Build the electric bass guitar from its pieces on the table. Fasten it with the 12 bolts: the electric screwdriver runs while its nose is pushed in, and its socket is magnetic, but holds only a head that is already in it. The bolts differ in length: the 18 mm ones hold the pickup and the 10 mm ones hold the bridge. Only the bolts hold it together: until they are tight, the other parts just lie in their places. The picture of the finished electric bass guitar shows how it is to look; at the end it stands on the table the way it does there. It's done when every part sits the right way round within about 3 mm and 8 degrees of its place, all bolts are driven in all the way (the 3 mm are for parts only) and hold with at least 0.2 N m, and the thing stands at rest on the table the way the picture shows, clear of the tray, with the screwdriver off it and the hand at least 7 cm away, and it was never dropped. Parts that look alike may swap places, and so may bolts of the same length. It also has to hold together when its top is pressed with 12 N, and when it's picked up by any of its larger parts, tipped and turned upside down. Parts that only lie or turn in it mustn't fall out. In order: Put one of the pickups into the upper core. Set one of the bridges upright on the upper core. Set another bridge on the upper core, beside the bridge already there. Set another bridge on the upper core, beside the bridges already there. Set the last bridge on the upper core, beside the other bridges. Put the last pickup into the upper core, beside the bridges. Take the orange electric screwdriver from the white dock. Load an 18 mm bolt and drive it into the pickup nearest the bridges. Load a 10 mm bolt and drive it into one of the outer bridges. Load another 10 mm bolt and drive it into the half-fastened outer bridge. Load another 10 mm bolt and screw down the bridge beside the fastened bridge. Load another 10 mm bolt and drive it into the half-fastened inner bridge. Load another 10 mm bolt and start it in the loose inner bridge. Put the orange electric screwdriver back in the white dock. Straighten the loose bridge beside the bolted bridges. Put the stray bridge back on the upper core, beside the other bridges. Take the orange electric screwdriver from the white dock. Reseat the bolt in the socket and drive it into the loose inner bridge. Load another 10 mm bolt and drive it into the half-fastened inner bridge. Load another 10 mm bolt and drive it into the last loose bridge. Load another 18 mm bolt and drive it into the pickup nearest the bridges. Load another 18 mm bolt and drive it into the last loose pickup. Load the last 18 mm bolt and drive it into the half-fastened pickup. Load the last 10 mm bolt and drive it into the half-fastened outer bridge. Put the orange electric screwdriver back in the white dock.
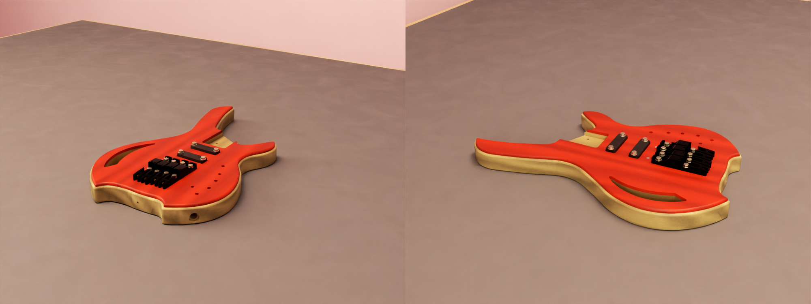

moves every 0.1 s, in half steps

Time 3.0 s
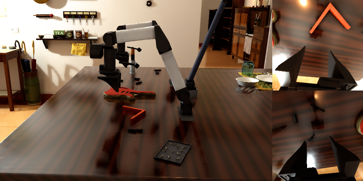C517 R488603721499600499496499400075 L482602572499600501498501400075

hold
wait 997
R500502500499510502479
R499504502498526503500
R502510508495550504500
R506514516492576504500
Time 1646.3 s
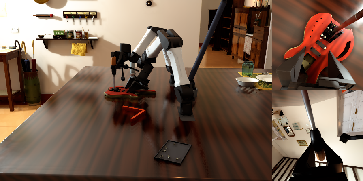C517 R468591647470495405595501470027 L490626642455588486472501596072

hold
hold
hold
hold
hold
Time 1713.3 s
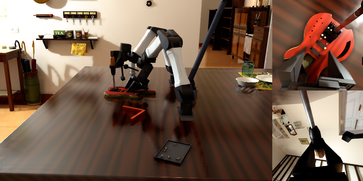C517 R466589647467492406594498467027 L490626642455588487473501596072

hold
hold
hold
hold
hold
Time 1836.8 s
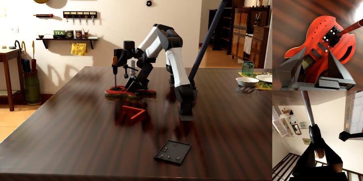C517 R470588651458499409590504458027 L489627643454588488475500597072

hold
hold
hold
hold
hold
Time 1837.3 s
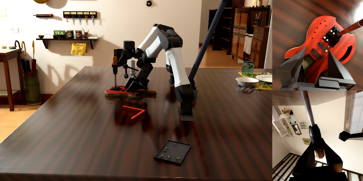C517 R470588651457499410590504457027 L489627643454588488475500597072

hold
hold
hold
hold
hold
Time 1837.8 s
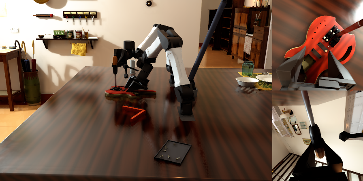C517 R470588651457499410590504457027 L489627643454588488475500597072

hold
hold
hold
hold
hold
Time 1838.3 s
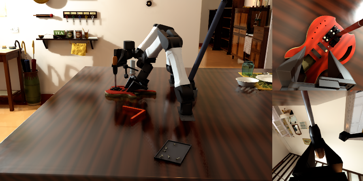C517 R470588651457499410590504457027 L489627643454588488475500597072

hold
hold
hold
hold
hold
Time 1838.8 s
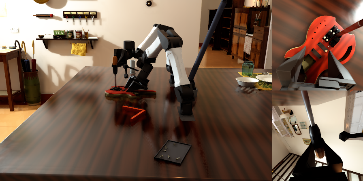C517 R469588651457499410590504457027 L489627643454588488475500597072

hold
hold
hold
hold
hold
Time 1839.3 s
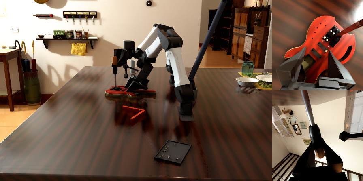C517 R469588651457499410590504457027 L489627643454588488475500597072

hold
hold
hold
hold
hold
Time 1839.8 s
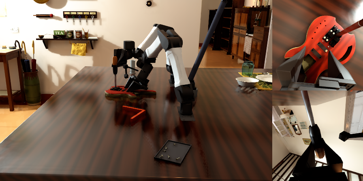C517 R469588651457499410590504457027 L489627643454588488475500597072

hold
hold
hold
hold
hold
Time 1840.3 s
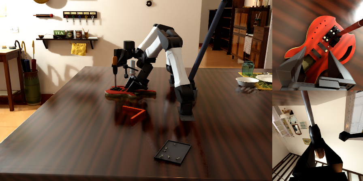C517 R469588651457499410590504457027 L489627643454588488475500597072

hold
hold
hold
hold
hold
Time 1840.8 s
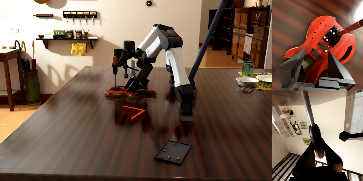C517 R469588651457499410590504457027 L489627643454588488475500597072

hold
hold
hold
hold
hold
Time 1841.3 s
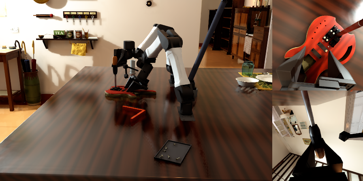C517 R469588651457499410590504457027 L489627643454588488475500597072

hold
hold
hold
hold
hold
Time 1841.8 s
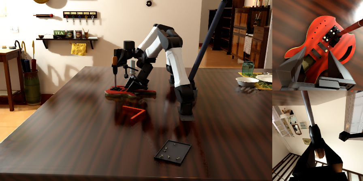C517 R469588651457499410590504457027 L489627643454588488475500597072

hold
hold
hold
hold
hold
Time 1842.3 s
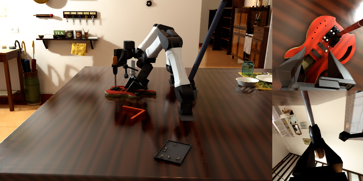C517 R469588651457499410590504457027 L489627643454588488475500597072

hold
hold
hold
hold
hold
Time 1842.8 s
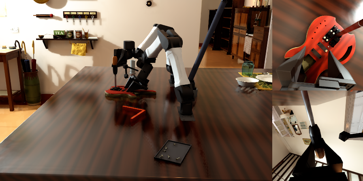C517 R469588651457499410590504457027 L489627643454588488475500597072

hold
hold
hold
hold
hold
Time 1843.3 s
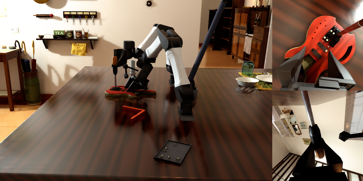C517 R469588651457499410590504457027 L489627643454588488475500597072

hold
hold
hold
hold
hold
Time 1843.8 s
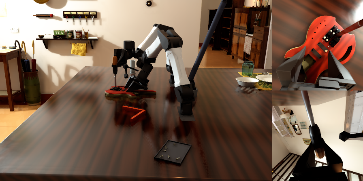C517 R469588651457499410590504457027 L489627643454588488475500597072

hold
hold
hold
hold
hold
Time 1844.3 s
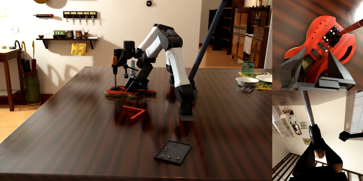C517 R469588651457499410590504457027 L489627643454588488475500597072

hold
hold
hold
hold
hold
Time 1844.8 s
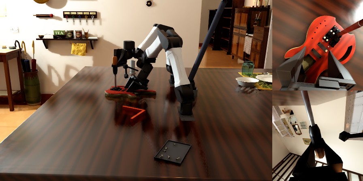C517 R469588651457499410590504457027 L489627643454588488475500597072

hold
hold
hold
hold
hold
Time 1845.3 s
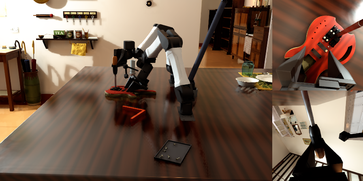C517 R469588651457499410590504457027 L489627643454588488475500597072

hold
hold
hold
hold
hold
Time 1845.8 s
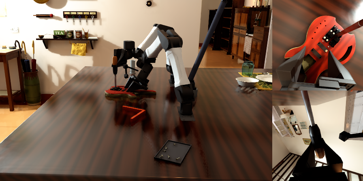C517 R469588651457499410590504457027 L489627643454588488475500597072

hold
hold
hold
hold
hold
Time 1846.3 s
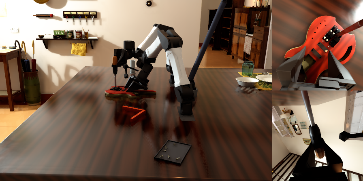C517 R469588651457499410590504457027 L489627643454588488475500597072

hold
hold
hold
hold
hold
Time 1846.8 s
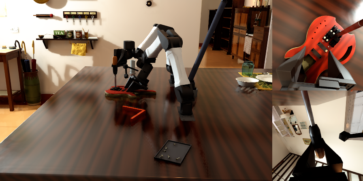C517 R469588651457499410590504457027 L489627643454588488475500597072

hold
hold
hold
hold
hold
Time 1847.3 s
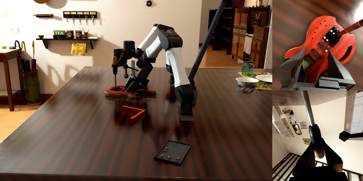C517 R469588651457499410590504457027 L489627643454588488475500597072

hold
hold
hold
hold
hold
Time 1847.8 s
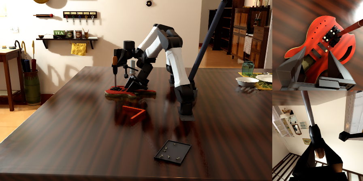C517 R469588651457499410590504457027 L489627643454588488475500597072

hold
hold
hold
hold
hold
